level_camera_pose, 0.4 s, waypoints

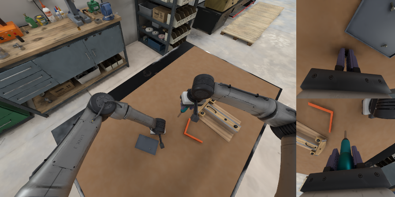R 205 477 232, -1 100 3, -100 -1 -1, 34. L 63 747 149, 0 100 0, -100 0 -2, 9. Base. Head 0 60. Camera 766, 0 87 50, 100 0 0
R551619308499600503400499499034 L516687287500600500400500498009 B500500500 E500500

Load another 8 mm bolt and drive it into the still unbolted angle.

R551619308499600502400499499000 L514685288500600500408500461015
